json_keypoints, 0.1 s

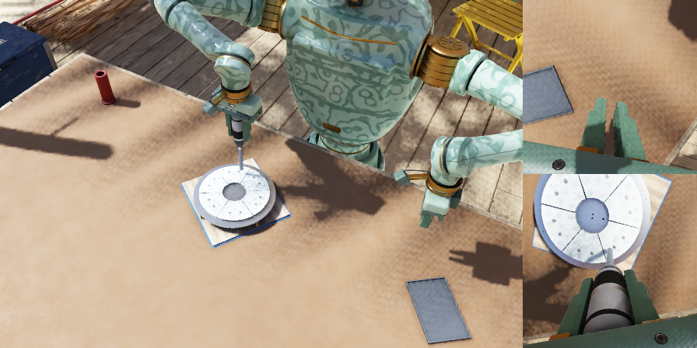R 462 -135 187, 0 1 -100, 1 -100 -1, 33. L 432 350 123, 0 1 -100, -99 -15 0, 10. Base. Camera 1157 340 976, -57 -34 -75, -51 86 0
{"right": {"points": [461.4, -136.6, 306.6, 461.6, -108.7, 186.9, 462.0, -161.3, 186.2]}, "left": {"points": [432.4, 349.1, 242.6, 417.4, 347.5, 122.6, 447.3, 352.0, 122.6]}, "base": [0.0, 0.0, 0.000]}

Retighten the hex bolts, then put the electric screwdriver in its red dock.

{"right": {"points": [462.7, -144.8, 303.1, 462.8, -122.5, 183.2, 463.1, -165.1, 182.9]}, "left": {"points": [432.5, 349.4, 242.2, 417.4, 347.8, 122.2, 447.4, 352.3, 122.2]}}
